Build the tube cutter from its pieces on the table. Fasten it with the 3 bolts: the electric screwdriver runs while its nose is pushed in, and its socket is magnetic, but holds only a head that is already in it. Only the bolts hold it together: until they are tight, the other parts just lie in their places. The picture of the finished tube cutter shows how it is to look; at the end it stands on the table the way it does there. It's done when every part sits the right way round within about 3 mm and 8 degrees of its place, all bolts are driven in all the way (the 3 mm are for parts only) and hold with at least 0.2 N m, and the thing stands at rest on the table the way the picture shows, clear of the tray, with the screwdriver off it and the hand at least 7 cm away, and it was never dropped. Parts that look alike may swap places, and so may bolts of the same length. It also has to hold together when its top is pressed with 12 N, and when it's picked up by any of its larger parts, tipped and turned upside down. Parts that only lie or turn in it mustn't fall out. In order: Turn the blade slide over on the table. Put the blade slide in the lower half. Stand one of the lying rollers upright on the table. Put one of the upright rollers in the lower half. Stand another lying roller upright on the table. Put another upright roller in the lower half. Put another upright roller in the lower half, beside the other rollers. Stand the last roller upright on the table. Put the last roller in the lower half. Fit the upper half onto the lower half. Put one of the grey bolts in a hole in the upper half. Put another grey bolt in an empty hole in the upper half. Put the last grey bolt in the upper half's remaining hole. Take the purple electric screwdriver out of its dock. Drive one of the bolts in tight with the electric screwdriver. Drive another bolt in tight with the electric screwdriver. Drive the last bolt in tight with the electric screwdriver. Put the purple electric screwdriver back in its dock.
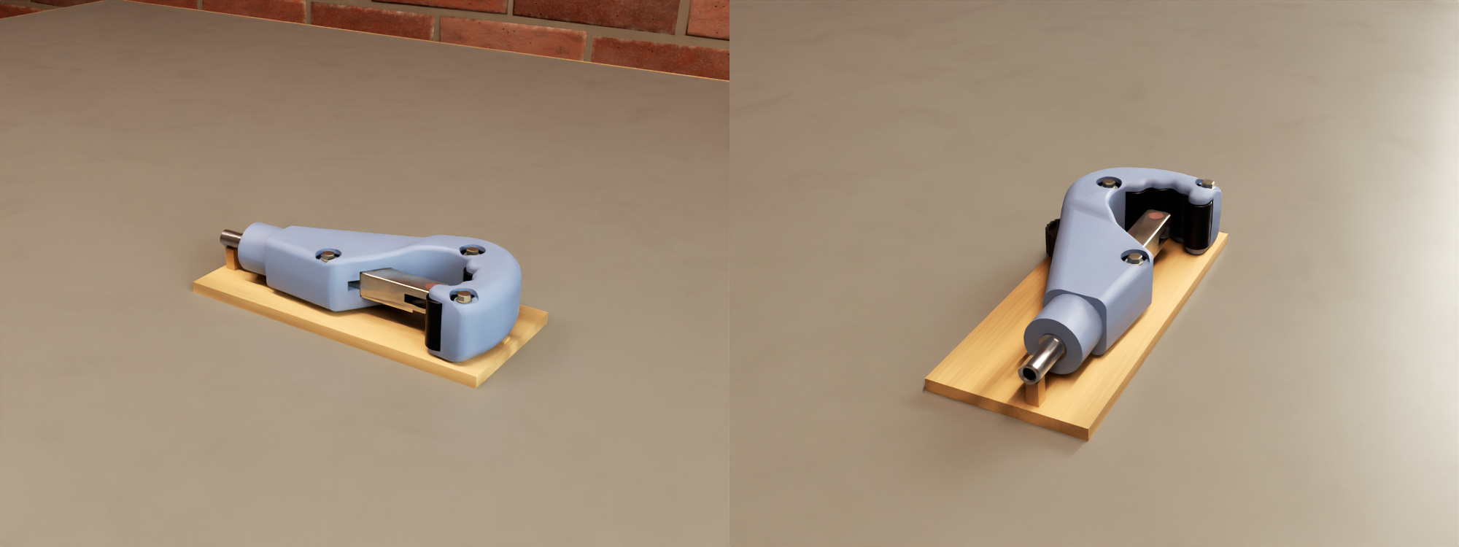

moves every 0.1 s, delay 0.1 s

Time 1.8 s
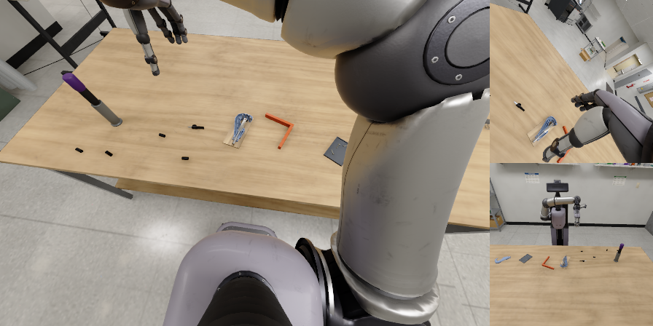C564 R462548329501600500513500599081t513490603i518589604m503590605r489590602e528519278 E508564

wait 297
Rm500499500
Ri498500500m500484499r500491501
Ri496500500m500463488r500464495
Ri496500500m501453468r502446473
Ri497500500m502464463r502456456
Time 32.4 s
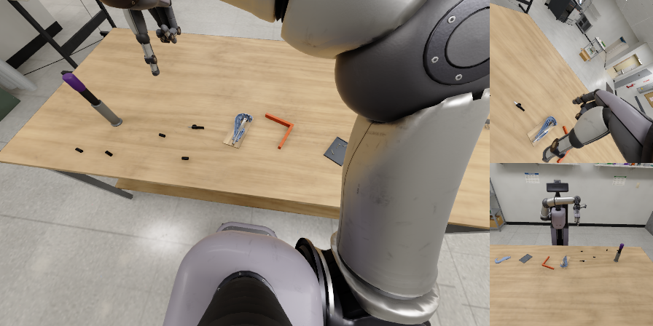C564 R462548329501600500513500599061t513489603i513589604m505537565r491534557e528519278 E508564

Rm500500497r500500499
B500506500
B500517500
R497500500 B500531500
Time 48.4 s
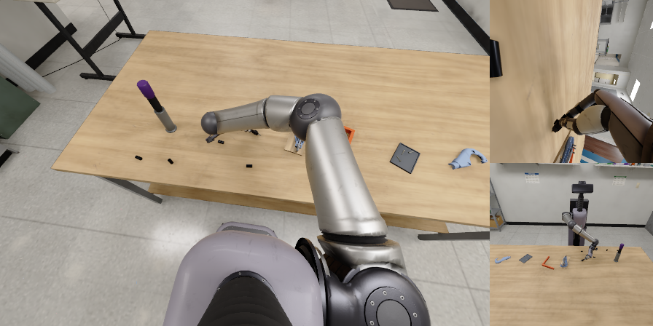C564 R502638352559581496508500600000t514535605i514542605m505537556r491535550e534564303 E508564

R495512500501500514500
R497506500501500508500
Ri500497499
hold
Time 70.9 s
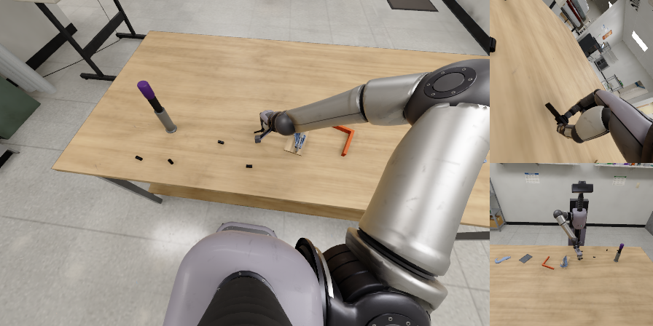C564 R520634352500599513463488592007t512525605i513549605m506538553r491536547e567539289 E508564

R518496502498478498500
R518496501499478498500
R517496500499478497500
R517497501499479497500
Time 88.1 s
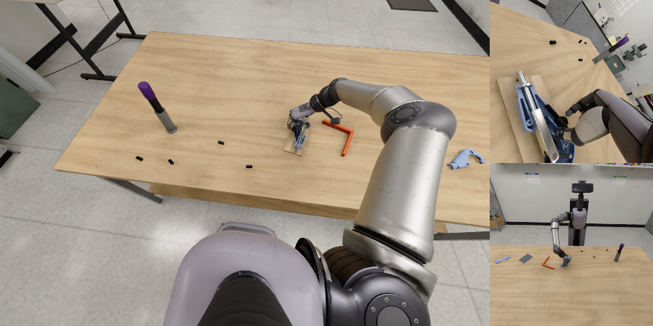C564 R550637357500600501400500501015t512519605i513555606m506538553r491536547e573559294 E508564

hold
hold
hold
hold
hold
hold
Rt500494501
hold
hold
hold
hold
Rt500494500
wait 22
Rt500495500
hold
hold
hold
hold
hold
hold
Rt501496501
hold
hold
hold
hold
Rt500496501
hold
hold
hold
hold
hold
hold
hold
hold
hold
hold
hold
Rt501495500
hold
hold
hold
hold
hold
hold
hold
hold
hold
hold
hold
hold
hold
hold
Rt501496501
hold
hold
hold
hold
Rt500496500
hold
hold
R499499500
R499496500
R499491500
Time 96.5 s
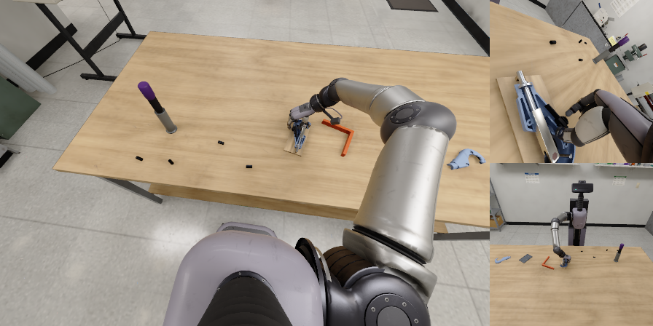C565 R550637357500600501400500501016t512518604i513555606m506538553r491536547e572559294 E508564

R499483500
R499474500t500503500i499502499m500499504r500499503
R498463500t501505500i500502500m500498506r500499504
R498457500m500500505r500499504
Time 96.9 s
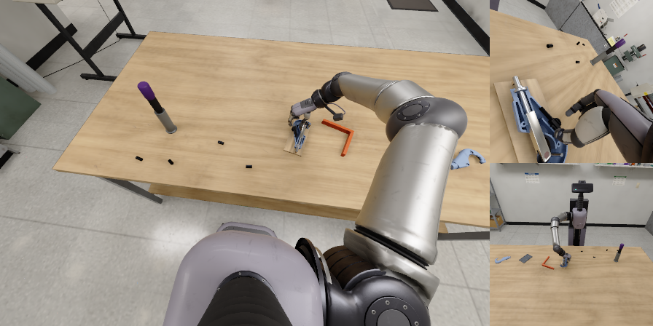C565 R550629357500600501400500501016t512518605i512556605m506537556r491535549e573554292 E508564

R498453499t500503500m500500502r500499505
R499458499t500502500m500500502r500499504
R499468499m500500502r500499504
R499481500
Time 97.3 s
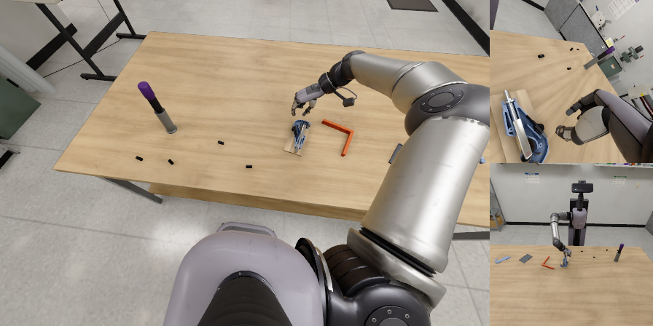C564 R549614357500600501400500501013t513522605i513557606m506537559r491534555e573546290 E508564

R499491500m500500502
R499496500
Rm500500502
hold
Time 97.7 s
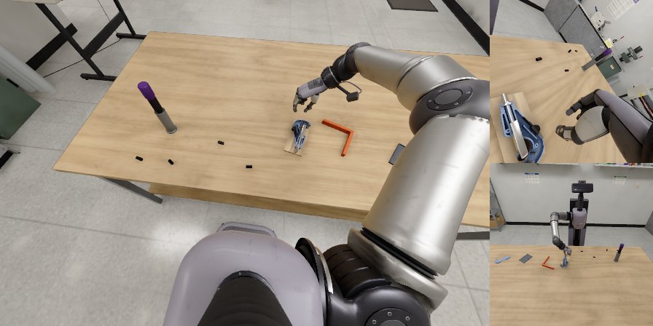C565 R549613357500600501400500501013t513522605i513557606m506537562r491534555e573546289 E508564

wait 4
R494501496499498500500
R483506489497491500500e497504503
R466512478494482500500e495508506
R450518465492471501500e492512509
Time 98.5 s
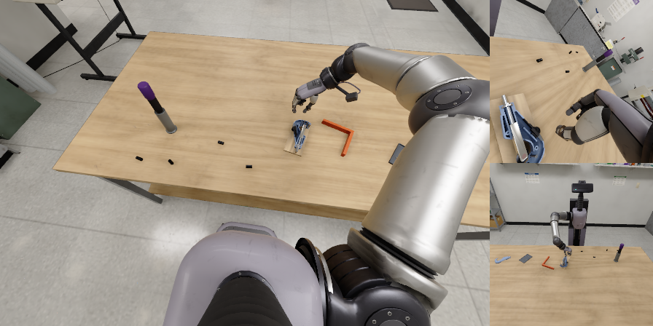C564 R546614355500600499400500495013t513522605i513557606m506537562r491534555e572546290 E508564

R439519453491461502500e490515511
R433517443491453502500e488518513
R434512438493447503500e487521513
R439506437496445504500e486523513
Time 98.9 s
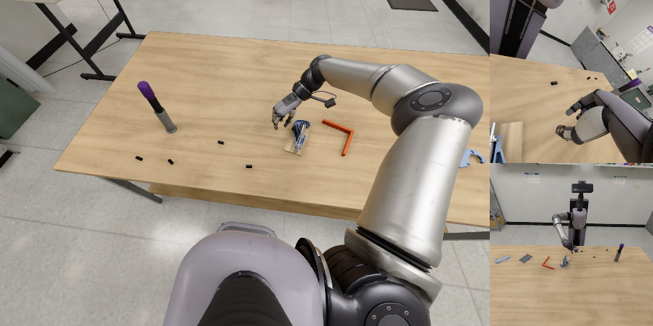C565 R525621338501599489413495450013t513522605i513557606m506537562r491534555e568552294 E508564

R447500442500445505500e486524512
R456494450503448505500e488523510
R465491460506454505500e489522509
R473489471508462505500e491519507
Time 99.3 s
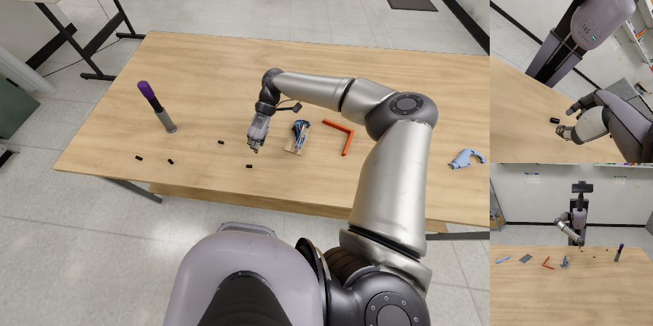C565 R507621319503599490463492408013t513522605i513557606m506537562r491534555e563560298 E508564

R481490480508471505500e493515505
R487492488506481504500
R493496494503490502500e497506501
R497498497
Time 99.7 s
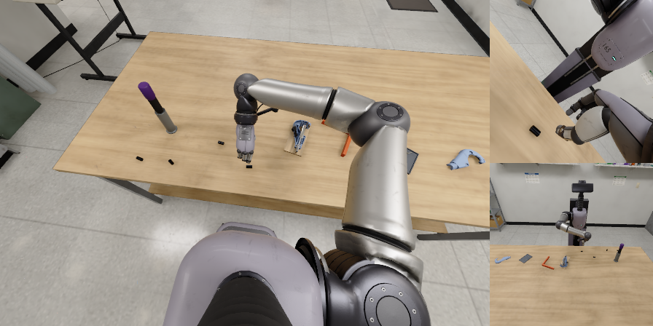C564 R500618312499600500497500400013t513522605i513557606m506537562r491534555e562564299 E508564

hold
hold
hold
hold
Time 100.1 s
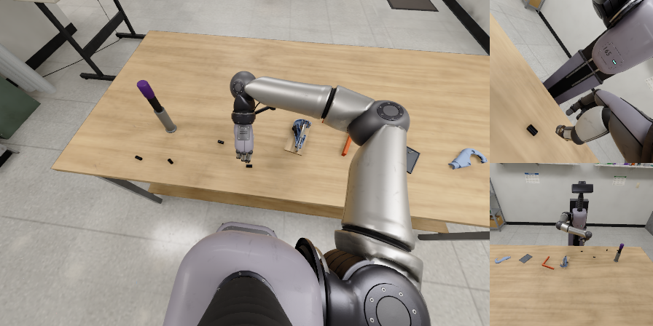C564 R500617312499600500497500400013t513522605i513557606m506537562r491534555e561563299 E508564

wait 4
R499503500
R499508500t500499500
R499517499
R499524499
R500529499
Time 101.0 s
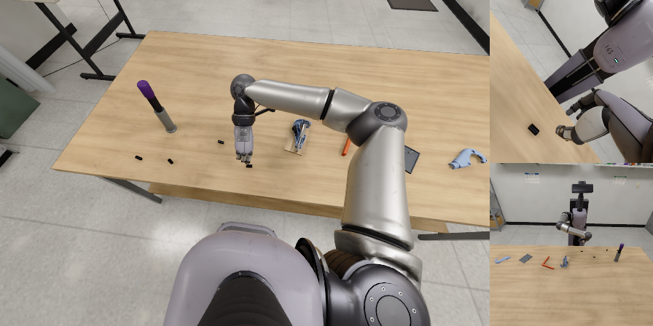C564 R500620312499600500497500400014t513521605i513557606m506537562r491534555e561566300 E508564

R500530500
R500528500
R499523500
R499515499
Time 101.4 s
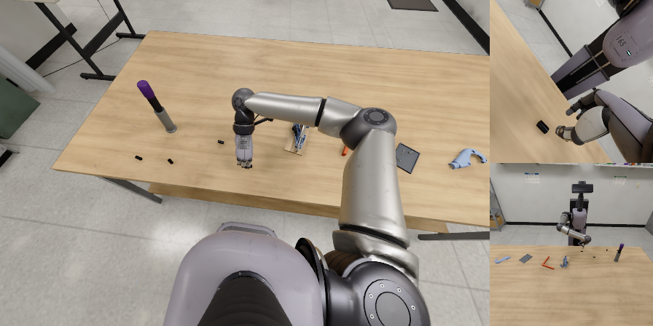C565 R500631312499600500497500400014t513521605i513557606m506537562r491534555e560570300 E508564

R500509499
R500504499
hold
hold
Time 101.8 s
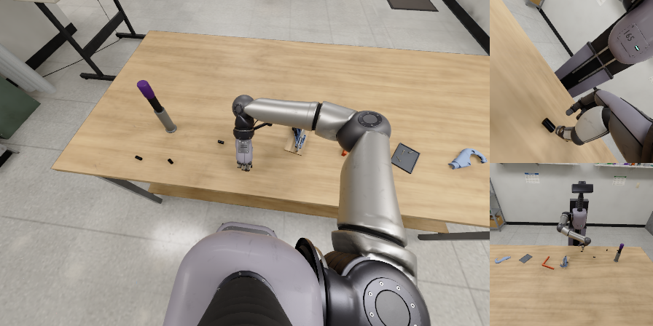C564 R500634312499600500497500400014t513521605i513557606m506537562r491534555e560571300 E508564

hold
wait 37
R500500500500500502500e504505498
R501501500501500506500
R503502501501500513500
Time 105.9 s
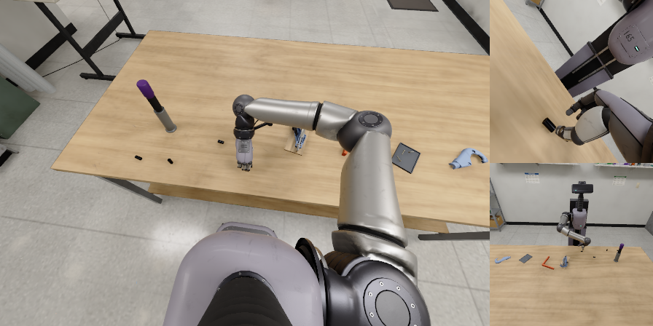C564 R500632312497600500497500400014t513521605i513557606m506537562r491534555e561570300 E508564

R505503501501500520500
R507505502501500526500
R508506502501500529500
R508506502501500529500
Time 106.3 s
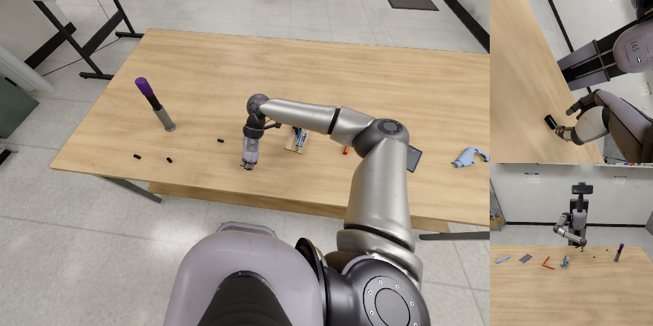C564 R502633313469595501497500400014t513521605i513557606m506537562r491534555e572574295 E508564

R508507502501500528500
R507507502501500528500
R507508502501500528500
R506509502501500524500e513523481
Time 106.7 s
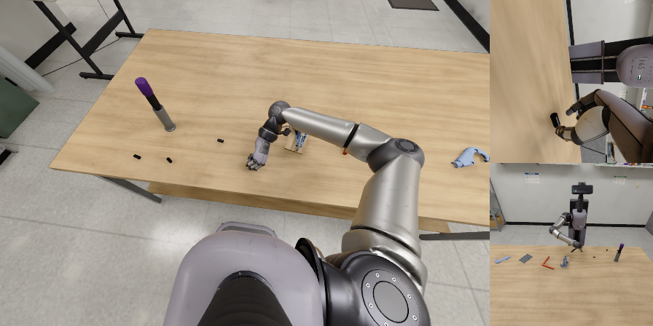C564 R503635314439579502498500400014t513521605i513557606m506537562r491534555e581582288 E508564

R505510502501500519500
R502509501501500512500
R500507500500500506500
hold
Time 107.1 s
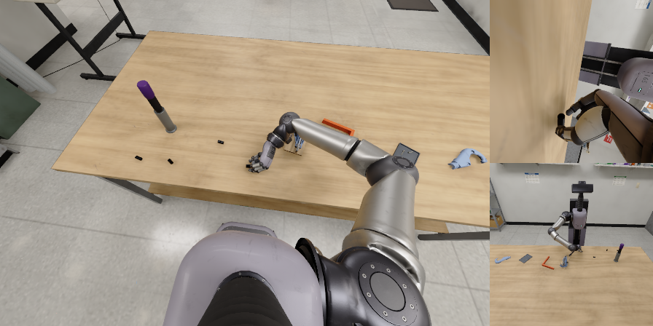C564 R504640315425567502497501400014t513521605i513557606m506537562r491534555e583590284 E508564

hold
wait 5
R499500499
R499501499
R499502499
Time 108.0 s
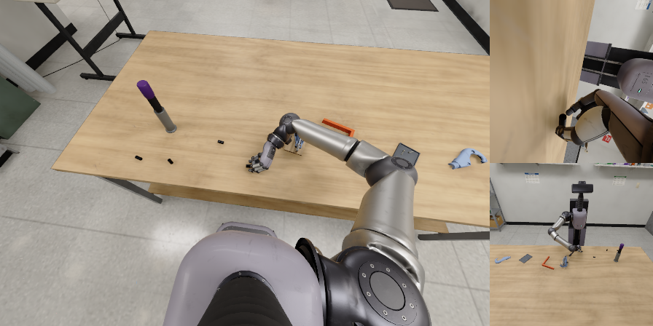C564 R504640314425567502498500400014t513521605i513557606m506537562r491534555e583590284 E508564

R499502500
R499502500
R499503500
R499503499
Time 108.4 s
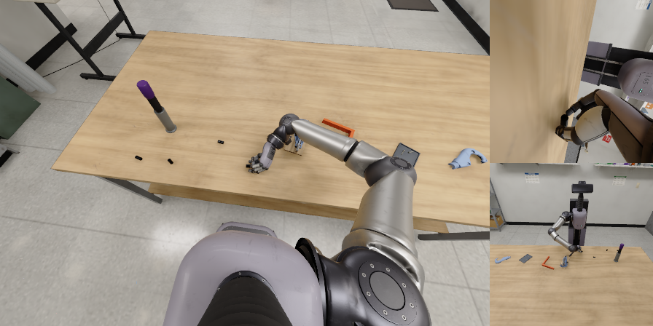C564 R504641315425567502498500400014t512521605i513557606m506537562r491534555e583590285 E508564

R499499500i500501500
hold
R499499500
hold
Ri500500499
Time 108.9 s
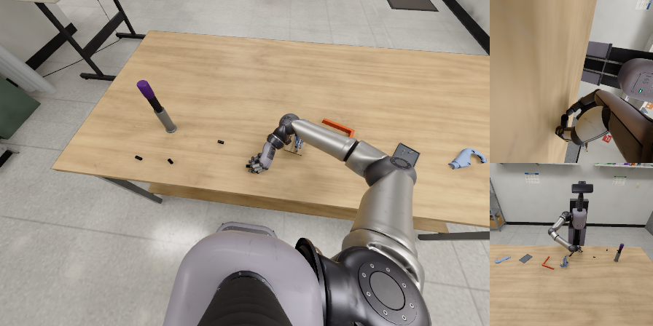C564 R504641315425567502498500400014t512521605i513557605m506537562r491534555e583590285 E508564

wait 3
R499501499i500500501
hold
R499502499
Rt500506500i500495500
R498501500i500494500
hold
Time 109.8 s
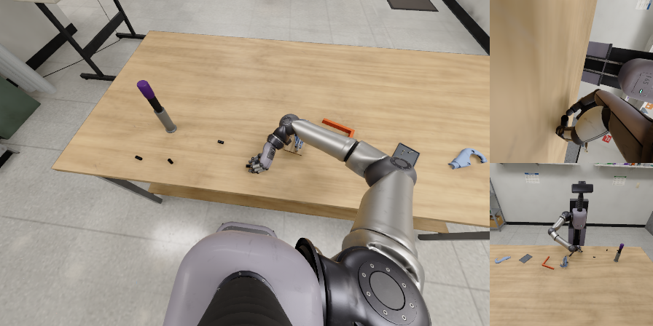C564 R504641314425566502498500400010t512524605i512556606m506537562r491534555e583590285 E508564

Rt501506500i501492500
Ri501492500
Rt500505500i501491499
Rt500505499i502489498
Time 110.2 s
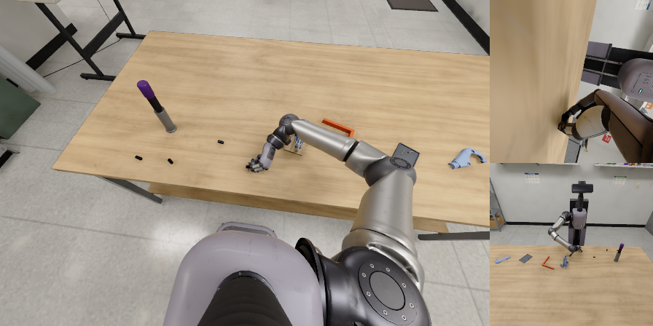C564 R504641314425566502498500400003t512529605i513552607m506537562r491534555e583590285 E508564

R499501501t500503499i501491498
Rt501507497i502487496m500500499r500500499
Rt501509497i502485495m500500497r500500497
Re499481507
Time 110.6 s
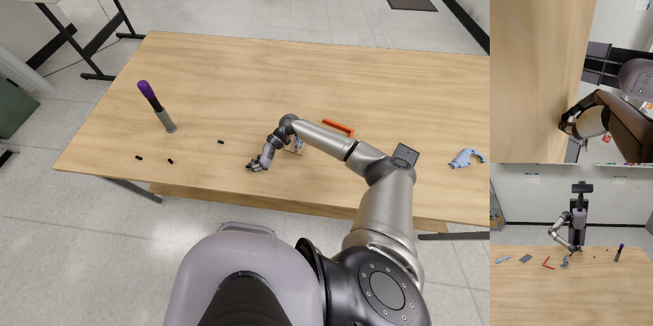C564 R504641314425566502498500400002t512529604i513550607m506537560r491534554e583590285 E508564

Rt501510497m500500497
R499501501501501499500i502487496m500500497r500500498
R499499500500502496500r500500498
R498498500500504492500m500500497r500500498
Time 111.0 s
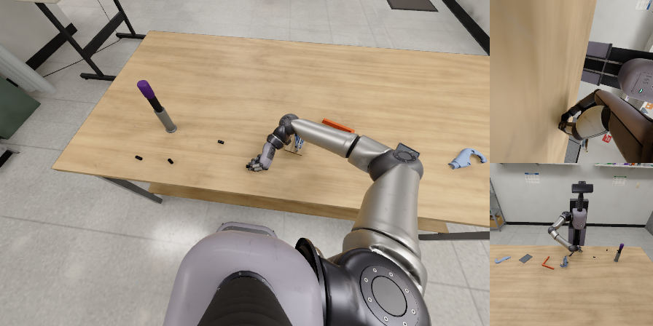C564 R504641315426567502497500400002t512529604i513550607m506537557r491534551e583585287 E508564

R497496499500507487500r500500498
R496494499500509483500m500500498r500501498
R496493498499509481500m500500498r500501498
R496494498498509481500m500500498r500501498
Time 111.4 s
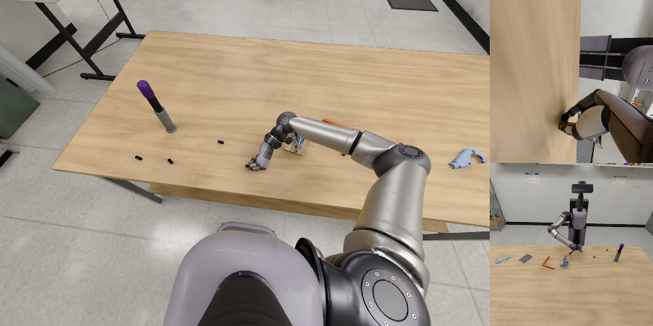C564 R504640314440580508488501401002t512529605i513549607m506537555r491534549e582580288 E508564

R495494498497509481500m500501498
R495494498496510481500r500501499
R494494498495510480500i502488496r500501499
R494495499495510480500r500501499
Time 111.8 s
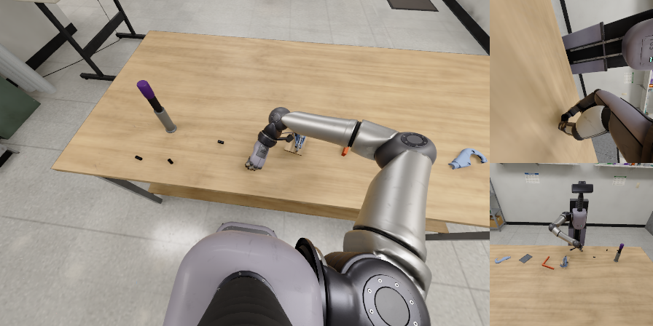C564 R503639314461592510477501403002t512529605i513549607m506538553r491535547e579573291 E508564

R494496500494510480500t502510497e481487512
R495496500494510481500
R495496500493510482500
R495496500493510482500t501510497
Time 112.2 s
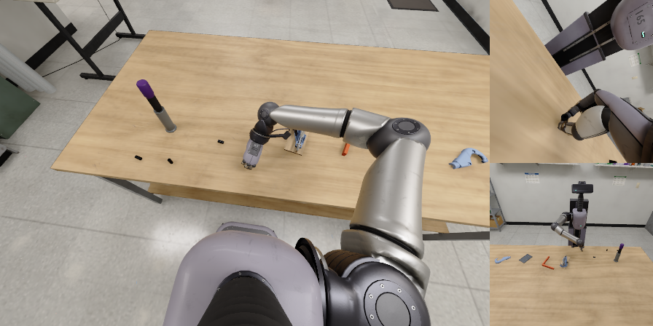C564 R502637314487599506464501407002t513529605i513549606m506538553r491536547e572568295 E508564

R494497501493510482500
R494498501492510482500
R494498501491510482500
R494499501490510482500
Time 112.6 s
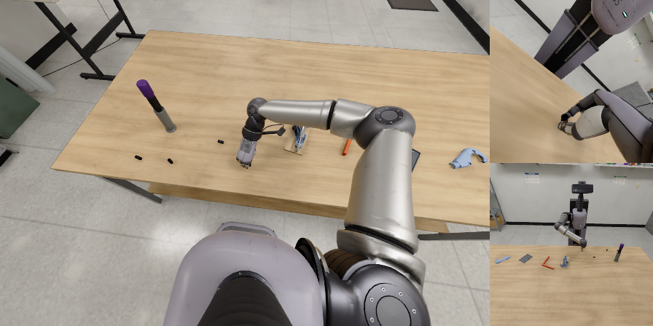C564 R502637314507600497454501411002t513529605i513549606m506538553r491536547e563565299 E508564

R493500502490510483500
R494501502490510483500
R494502503489510483500
R495502502488510483500
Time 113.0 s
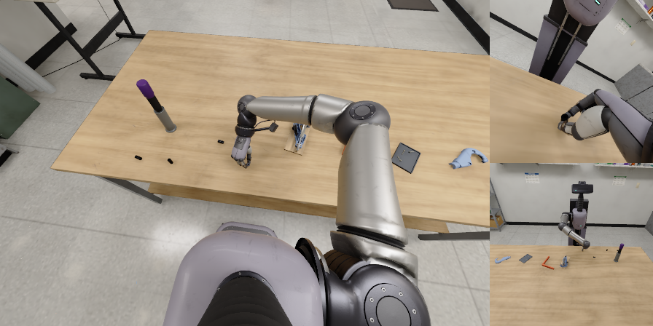C564 R501637314527595483443501418002t513529605i513549606m506538553r491536547e553566302 E508564

R495502502488510485500
R496503502489509485500
R497503503488509485500
R497503504488509486500
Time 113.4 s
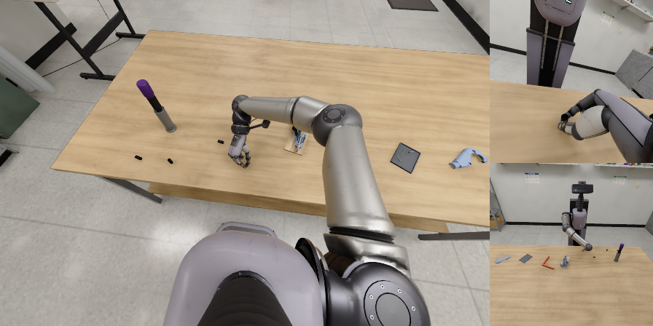C565 R500638315541585466434501425002t513529605i513549606m506538553r491536547e544571303 E508564

R497503503489508489500
R497502502492506492500
hold
R499500500498501498500
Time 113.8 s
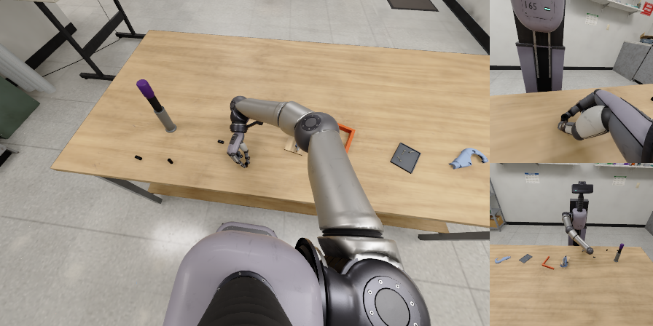C565 R499639315546575453428501430002t513529605i513549606m506538553r491536547e537576303 E508564

hold
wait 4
R499500499
R499501499
R499503499
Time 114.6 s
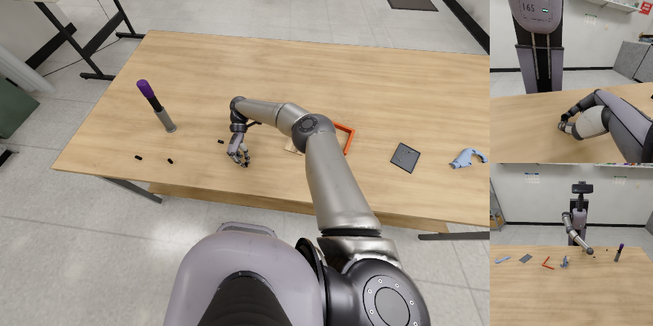C565 R499639315547575453428500430002t513529605i513549606m506538553r491536547e537576303 E508564

R500503499
R500503499
R500499499
Rt500511497i502489497
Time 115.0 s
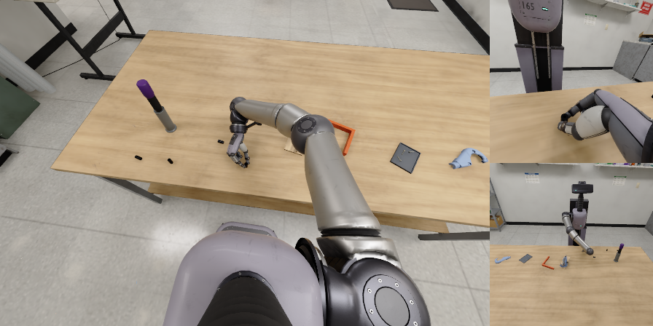C564 R499640315547575453428500430003t513528605i513549606m506538553r491536547e536577303 E508564

hold
hold
hold
hold
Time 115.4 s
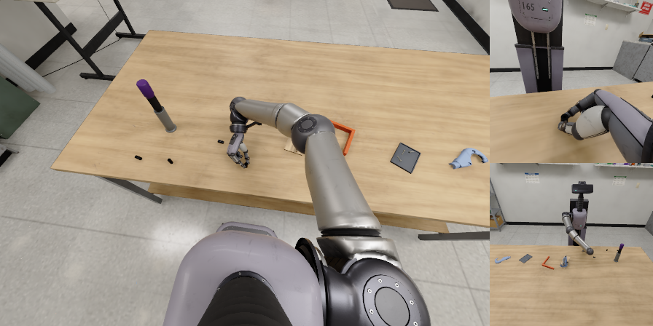C565 R499639315547575453428500430003t513529605i514549607m506538553r491536547e537576303 E508564

hold
Rt501506498i501493498
Rt500501500i500499500
Rt500499500i500501500
Rt500498500i500502500
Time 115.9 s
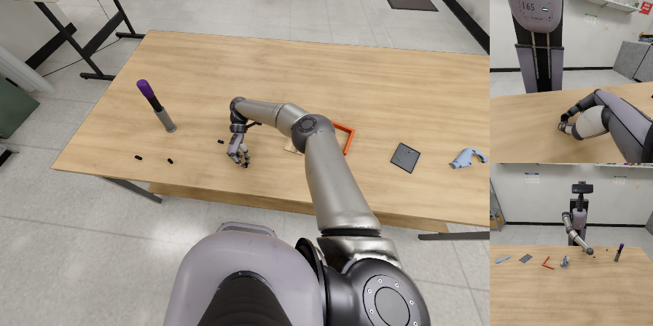C565 R499639315547575453428501430004t513528605i513550607m506538553r491536547e537576303 E508564

Rt500496500i500504500
Rt500494500i499509499m500500501r500499501
Rt500491499i498516498m500499505r500499504
Rt500495499i499511498
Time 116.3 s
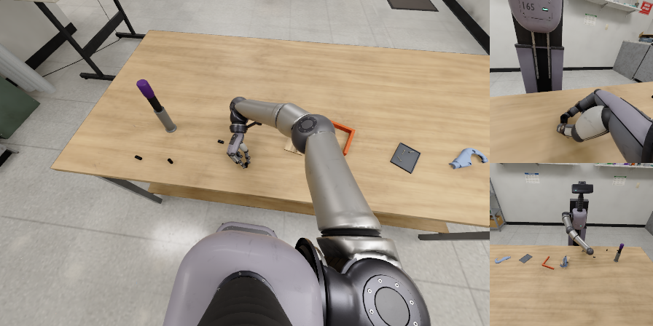C565 R499639315547575453428501430011t512523605i513554607m506538553r491535547e537576303 E508564

Rt500499500i500502499m500499506r500499505
Rt500502500m499500505r500499505
Ri500496500
hold
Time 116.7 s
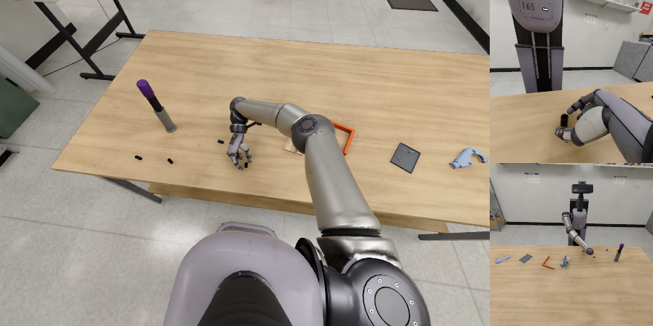C565 R499639315547575453428500430015t513521604i513559606m505537561r491534554e537576303 E508564

Rm500500501r500500501
Rm500500501
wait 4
R499499500
R499498501
R497496502501500501500
R496492503502500502500
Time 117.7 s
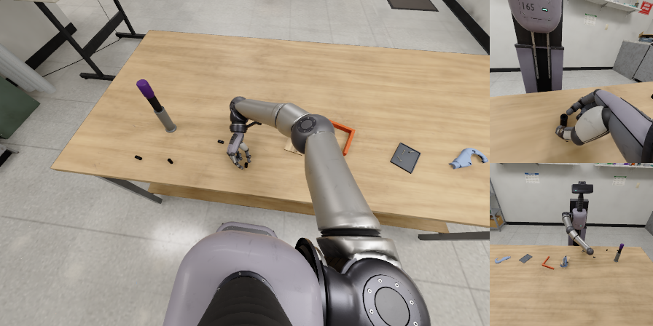C565 R499639316546575453428500430014t513521604i513558606m505537562r491534555e536576303 E508564

R496490503506500505500
R497489502510500509500
R499489499515500514500
R500489497519500519500
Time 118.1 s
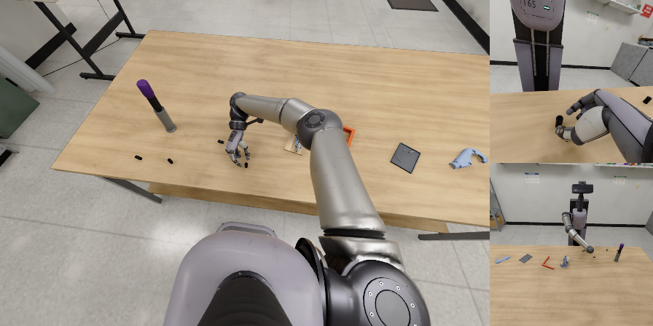C565 R498636317537586464428501430014t513521604i513558606m505537562r491534555e542571303 E508564

R501489496522501522500
R502490495522500522500
R502491495521500521500
R501492495519500519500
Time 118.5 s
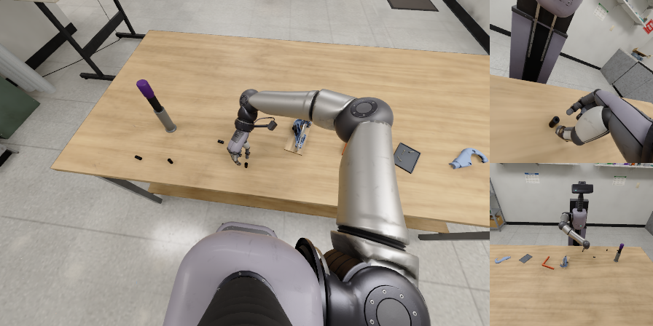C564 R497633317515598485428500430014t513521604i513558606m505537562r491534555e559562300 E508564

R500494496515500515500
R500496497510500510500
R500498498505500505500
hold
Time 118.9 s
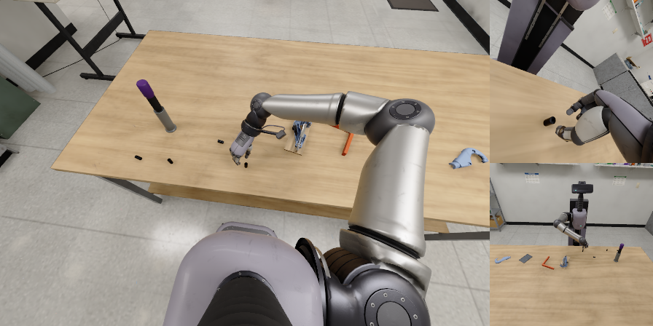C564 R497632316500600500428500430014t513521604i513558606m505537562r491534555e568560296 E508564

hold
hold
R499499499500500500500
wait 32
Rt500497500i500503500m500500503
Rt500488502i501513502m499503517
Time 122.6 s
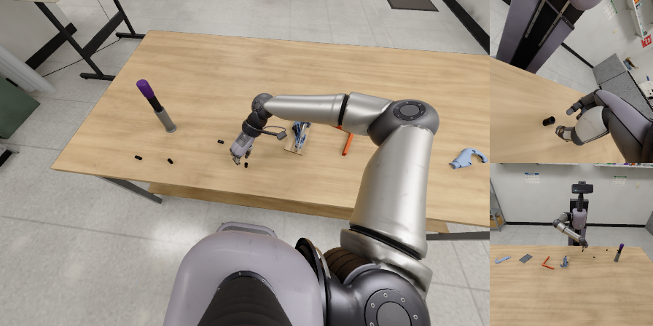C564 R497631316500600500428500430016t512520605i513560606m505537564r491534555e568560296 E508564

Rt500478501i504522501m499520535
Rt500473499i504524499m499539538
Rt500479497i503518497m501549526
Ri504510497m501530509
